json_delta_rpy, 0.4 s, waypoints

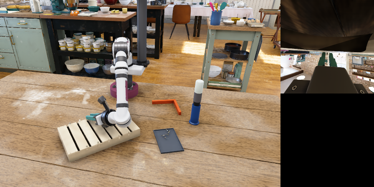R 359 -54 813, -45 -80 -39, 86 -50 3, 12. Camera 1113 360 1376, -86 -20 -47, -23 97 0

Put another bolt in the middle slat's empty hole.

{"arm": {"position": {"x": -0.3, "y": 8.8, "z": 15.5}, "rotation": {"roll": 2.4, "pitch": -0.8, "yaw": 0.5}}}
